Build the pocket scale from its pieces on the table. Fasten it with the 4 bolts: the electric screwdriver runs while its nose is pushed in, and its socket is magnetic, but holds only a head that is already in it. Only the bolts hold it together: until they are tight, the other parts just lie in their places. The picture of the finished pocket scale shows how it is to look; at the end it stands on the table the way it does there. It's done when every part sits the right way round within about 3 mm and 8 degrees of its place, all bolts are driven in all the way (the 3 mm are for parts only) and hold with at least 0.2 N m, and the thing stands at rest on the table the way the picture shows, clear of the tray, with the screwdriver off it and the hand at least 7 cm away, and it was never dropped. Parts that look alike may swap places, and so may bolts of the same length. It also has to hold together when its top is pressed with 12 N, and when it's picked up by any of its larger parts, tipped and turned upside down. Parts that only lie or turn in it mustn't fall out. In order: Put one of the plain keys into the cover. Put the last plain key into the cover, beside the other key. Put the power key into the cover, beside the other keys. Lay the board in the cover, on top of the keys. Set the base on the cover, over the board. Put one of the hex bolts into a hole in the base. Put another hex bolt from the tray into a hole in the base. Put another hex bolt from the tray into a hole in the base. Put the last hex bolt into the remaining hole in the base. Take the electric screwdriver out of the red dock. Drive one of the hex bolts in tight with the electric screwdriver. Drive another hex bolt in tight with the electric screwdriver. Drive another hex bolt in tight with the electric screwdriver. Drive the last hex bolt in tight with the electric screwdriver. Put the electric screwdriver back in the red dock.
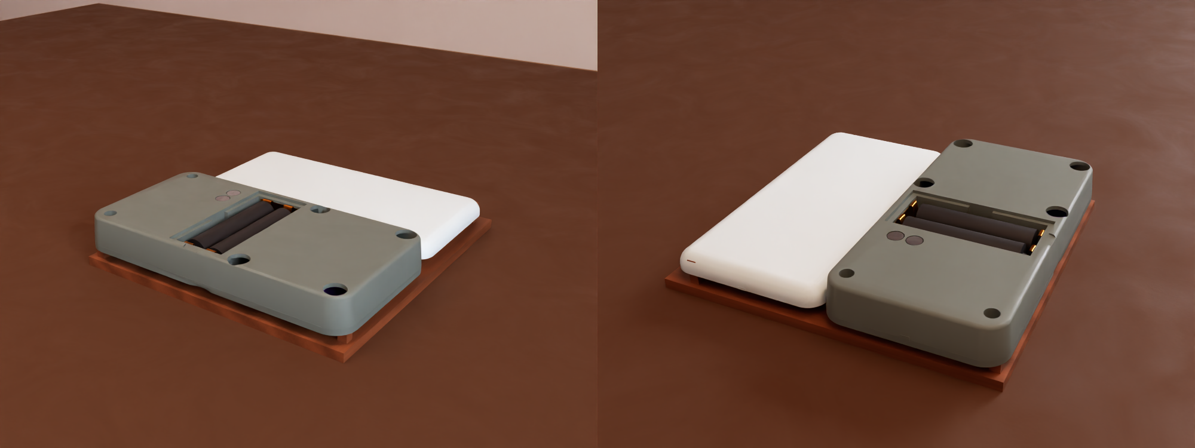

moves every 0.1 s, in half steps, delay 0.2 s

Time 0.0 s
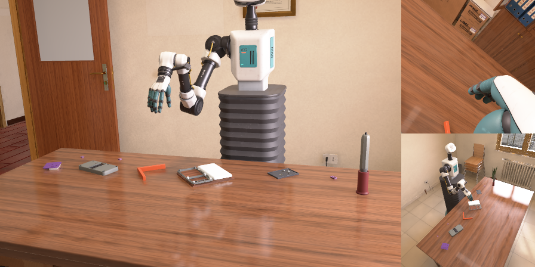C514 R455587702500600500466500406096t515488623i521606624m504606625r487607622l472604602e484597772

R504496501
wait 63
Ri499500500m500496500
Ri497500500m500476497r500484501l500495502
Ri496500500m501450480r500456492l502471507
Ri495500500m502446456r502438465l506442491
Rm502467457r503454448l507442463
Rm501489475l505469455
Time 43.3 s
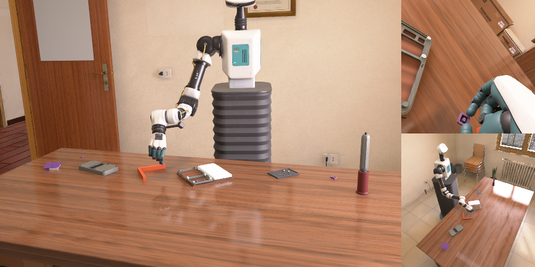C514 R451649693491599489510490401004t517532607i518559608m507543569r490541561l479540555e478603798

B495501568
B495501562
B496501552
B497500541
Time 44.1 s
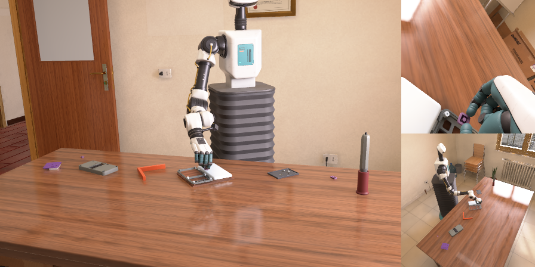C514 R497649672495599486541490409004t517533607i518559608m507543569r490541561l479540555e491603778

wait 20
Rt500501499
hold
hold
hold
hold
hold
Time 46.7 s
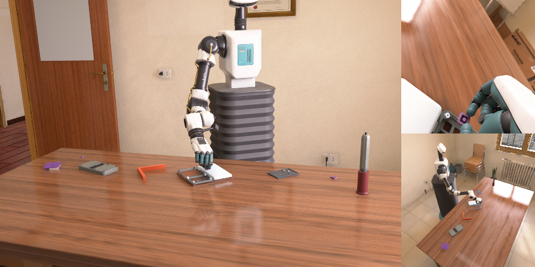C514 R497649671495599486541490409004t517533607i518559608m507543569r490541561l479540555e491603778

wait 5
R500504500500500498500
R499518496503498492500
R497530492505496491500
R499530492505496491500
R501524496503498492500
R500518500
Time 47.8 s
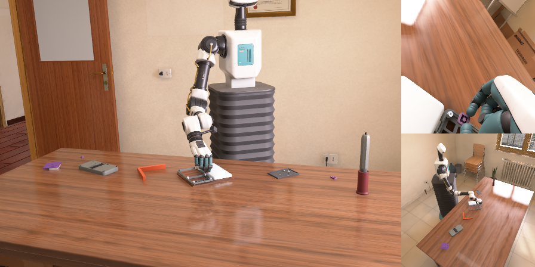C514 R497654670500599489542490410004t517532607i518559608m507543569r490541561l479540555e490602776

R500514502
R501512504
R501508504
hold
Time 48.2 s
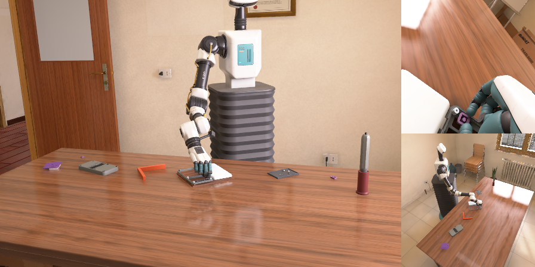C514 R497659669503599490542490410004t517533607i518559608m507543569r490541561l479540555e490601773

hold
hold
hold
hold
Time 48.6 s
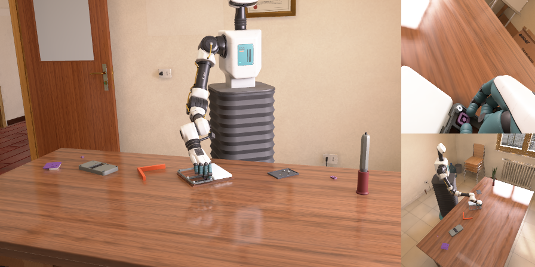C514 R497660670503599490542490410004t517533607i518559608m507543569r490541561l479540555e491601773

hold
hold
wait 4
Ri501497498
hold
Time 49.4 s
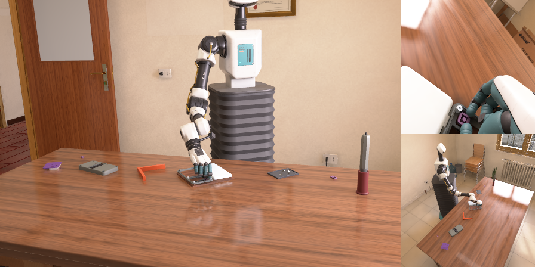C514 R497660670503599490542490410004t517533607i518559608m507543569r490541561l479540555e491601773

hold
hold
hold
hold
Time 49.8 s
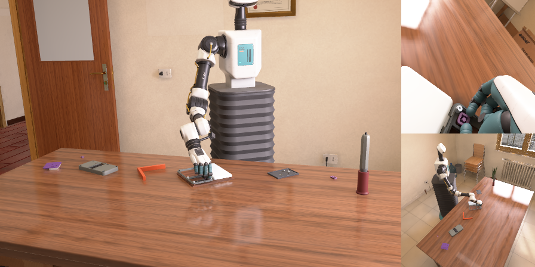C514 R497660670503599490542490410004t517532607i519559608m507544569r490541561l479540555e491601773

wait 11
R502498500
R502500500
R502500502
R502502502
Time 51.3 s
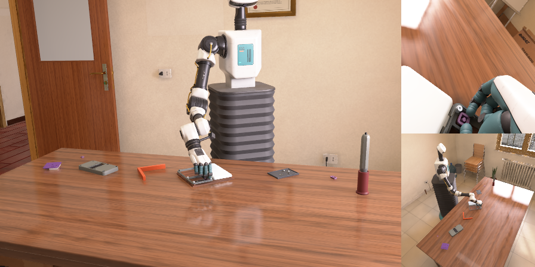C514 R497660670503599490542490410004t517532607i519559608m507544569r490541561l479540555e491601773

hold
R502496502i500497499
hold
hold
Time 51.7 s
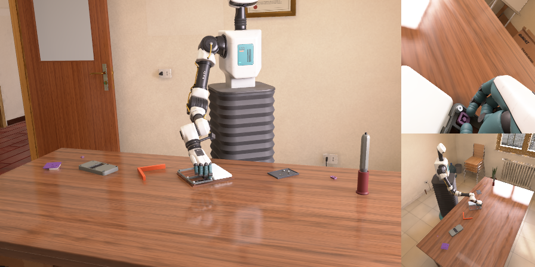C514 R497661669503599490542490410004t517533606i519559608m507544569r490541561l479540555e491601773

hold
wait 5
R501498504
R503498505
R503500506
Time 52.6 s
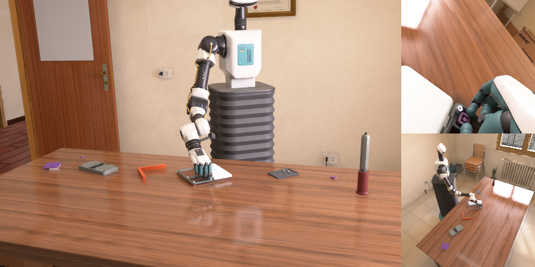C514 R497661670503599490542490410004t517533606i518559608m507544569r490541561l479540555e491601773

hold
hold
Ri500499500
R502498502t500500499i500500501
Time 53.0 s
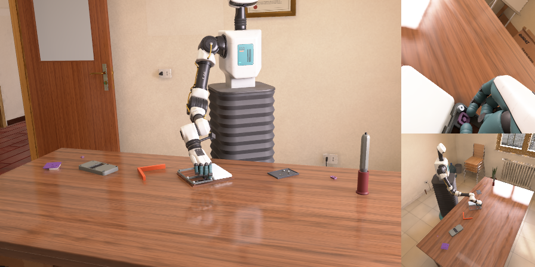C514 R497661670503599490542490410004t518533606i518559608m507544569r490541561l479540555e491601774

Rt500497500i500502500
Rt500496502i500503500
Rt500497501
Rt500500499
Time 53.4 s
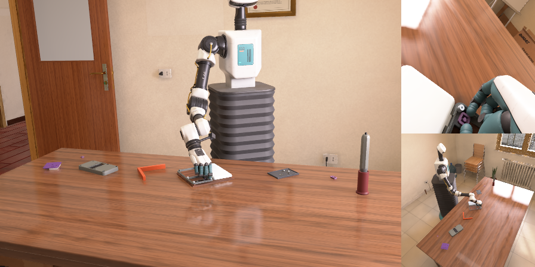C514 R497661670503599490542490410006t517531606i518560608m507544569r490541561l479540555e491601774

R502492500t500501499i499502500
R502488500
R502478500i499502501
R502468502i500502500m500500502r500500502l500500502
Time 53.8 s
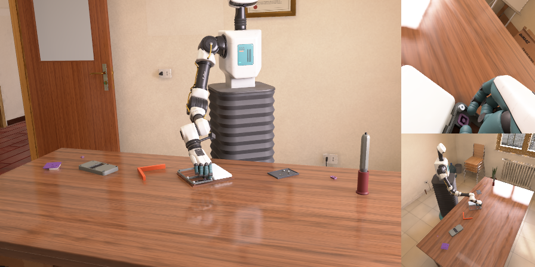C514 R497661670503599490542490410008t517530606i518562607m507544569r490541561l479540555e491601774

R500456502i500501500m500500504
R500448502m500500504r500500502
R499456504m500500503r500500502l500500502
hold
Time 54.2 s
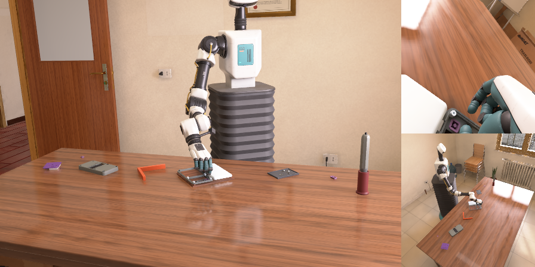C514 R497654670503599490542490410009t517530606i518564608m507543572r490541563l479540557e489601775

R502492502r500500503l500499502
hold
Rm499500501
hold
